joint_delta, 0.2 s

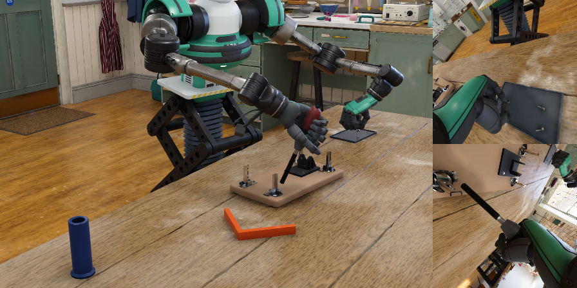R joints 89 41 -89 52 -46 41 26, 756 -250 154, 90 9 -42, -27 88 -39, 0, tips 36 62 103, 20 36 70, 6 35 70, -9 30 68, -21 29 66. L joints 49 43 -40 77 89 -106 -102, 452 262 24, -5 5 -100, 59 81 1, 0, tips 17 -41 106, 19 -53 108, 7 -44 66, -10 -42 60, -21 -41 54. Torso joints 226. Base. Camera 1612 -1289 594, -73 60 -31, 64 77 -1

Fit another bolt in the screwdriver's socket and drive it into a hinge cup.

R502500498500499502504500t499503499i501510489m499506483r498509479l499510478 L499500500500500500500500t500498499i500503498m500500501r500500500l500500500 B500500500
